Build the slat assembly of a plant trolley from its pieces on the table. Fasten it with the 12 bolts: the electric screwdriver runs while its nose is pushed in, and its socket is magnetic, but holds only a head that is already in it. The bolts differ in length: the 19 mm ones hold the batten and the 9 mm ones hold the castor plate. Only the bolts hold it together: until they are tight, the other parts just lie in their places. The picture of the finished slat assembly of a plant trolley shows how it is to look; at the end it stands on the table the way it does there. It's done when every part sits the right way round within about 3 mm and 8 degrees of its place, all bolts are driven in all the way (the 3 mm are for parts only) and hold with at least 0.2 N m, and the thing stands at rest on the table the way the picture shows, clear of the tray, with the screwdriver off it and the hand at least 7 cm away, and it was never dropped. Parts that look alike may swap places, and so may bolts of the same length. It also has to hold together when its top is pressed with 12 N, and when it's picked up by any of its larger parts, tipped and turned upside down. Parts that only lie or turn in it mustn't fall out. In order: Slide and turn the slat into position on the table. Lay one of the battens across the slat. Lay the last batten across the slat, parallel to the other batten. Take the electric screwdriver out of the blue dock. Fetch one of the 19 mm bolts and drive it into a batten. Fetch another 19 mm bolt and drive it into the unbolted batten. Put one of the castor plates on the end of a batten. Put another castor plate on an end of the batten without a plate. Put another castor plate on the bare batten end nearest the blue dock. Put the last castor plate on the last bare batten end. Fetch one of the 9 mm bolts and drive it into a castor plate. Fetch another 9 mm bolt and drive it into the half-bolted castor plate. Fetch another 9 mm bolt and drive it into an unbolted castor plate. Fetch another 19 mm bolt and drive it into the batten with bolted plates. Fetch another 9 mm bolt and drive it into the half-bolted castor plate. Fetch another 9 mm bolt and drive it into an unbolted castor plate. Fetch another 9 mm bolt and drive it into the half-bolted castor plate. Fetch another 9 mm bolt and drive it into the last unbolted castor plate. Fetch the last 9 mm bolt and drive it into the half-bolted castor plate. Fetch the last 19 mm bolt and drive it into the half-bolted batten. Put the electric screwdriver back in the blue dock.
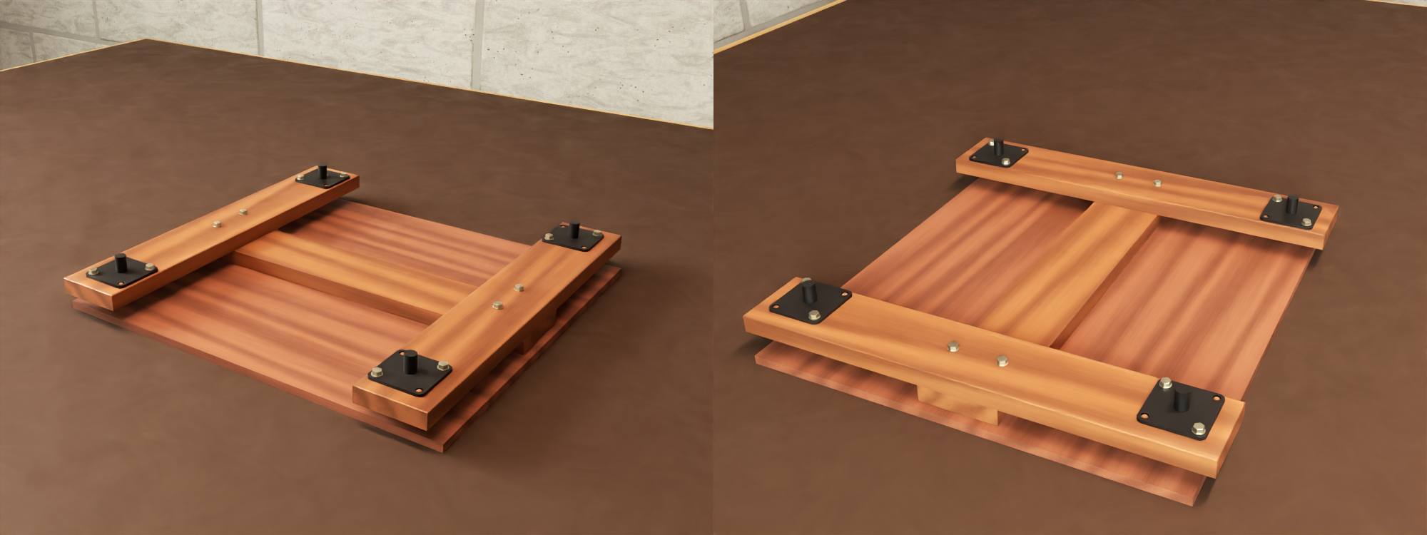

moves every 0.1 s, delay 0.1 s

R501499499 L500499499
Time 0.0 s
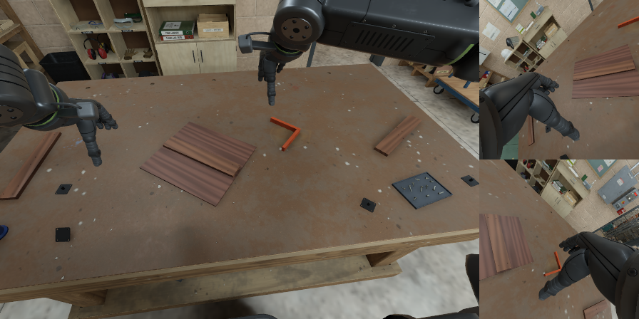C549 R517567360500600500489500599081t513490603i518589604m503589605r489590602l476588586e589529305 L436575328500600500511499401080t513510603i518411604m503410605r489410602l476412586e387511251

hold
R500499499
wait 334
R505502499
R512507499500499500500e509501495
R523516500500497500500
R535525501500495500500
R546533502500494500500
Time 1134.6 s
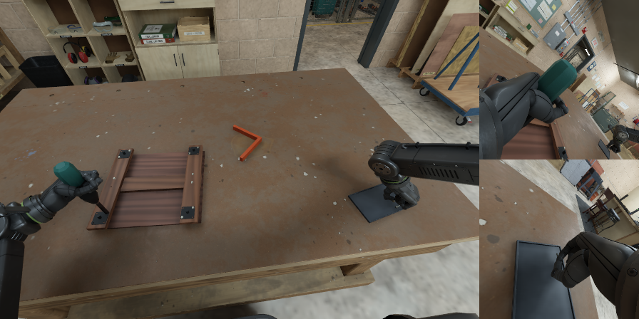C549 R616645333500600500595500469000t515534590i516545591m506538555r491536549l482535544e615555285 L420604326599501511511506401000t512463596i518477594m506467565r492468564l481469562e406619230

Rm500499501r500499501l500499501
Lt505483493i505518483
L499504499
hold
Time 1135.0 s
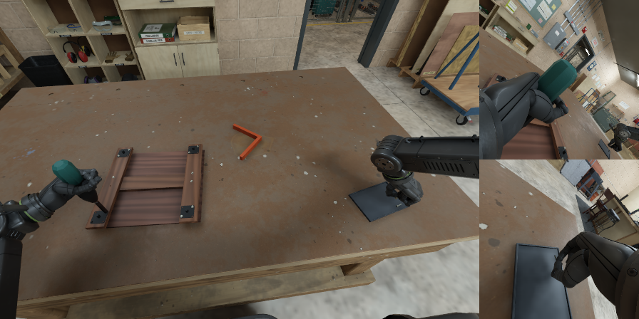C549 R616642333500600500595500469000t515534590i516545591m506537556r491535550l482534545e615551286 L421602326599501511511506401000t511463596i518477595m506467565r492468564l481469562e405619230

hold
hold
hold
L499503499
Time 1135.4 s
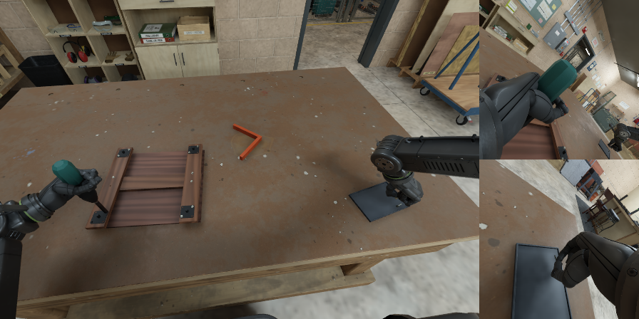C549 R616642333500600500595500469000t515534590i516545591m506537556r491535550l482534545e615551286 L421602326599501511511506401000t511463596i518477595m506467565r492468564l481469562e405619229

R498496499500498500500 L501501502498500500500t506482493
R497493498500495500500 L504497505495500502500
R495492498500491500500e504494494 L509498511491500506500
R495494497500486500500 L515501515488500510500t506482492e481486507
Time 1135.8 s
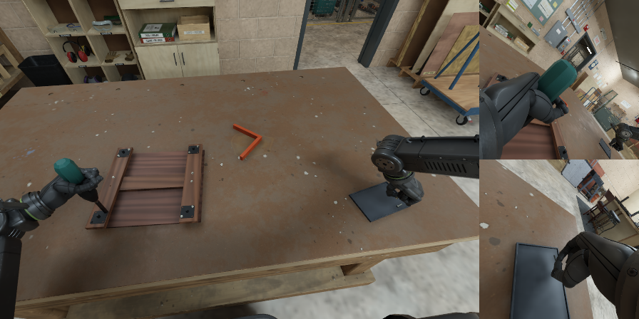C549 R616641333500600500596500472000t515534590i516545591m506537556r491535550l482534545e615551285 L422602327599503511511504401000t510463597i518477595m506467565r492468564l481469562e405618229

R494497497500482500500 L518507518485500514500i504518483
R494500497500480500500 L520510520483499516500
R494500497500480500500e509506485 L521513520482499517500
R494500497500480500500 L521514520481499517500t507483493i505519482
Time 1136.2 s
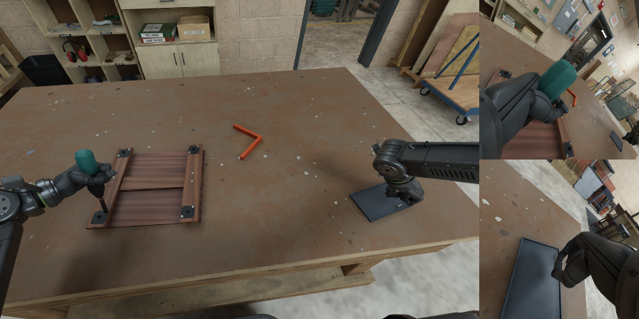C549 R614640332500600500600500490000t515534590i516545591m506537556r491535550l482534545e618550281 L427605333598519509511489401000t510462596i518477595m506467565r492468564l481469562e399613232

R494500496501480500500e511511481 L521511519481500518500
R494499496501480500500 L521506518481500517500i505519481
R494499496501480500500e510511479 L531502516481500515500
R494499496500480500500 L544500515481502512500e503487544
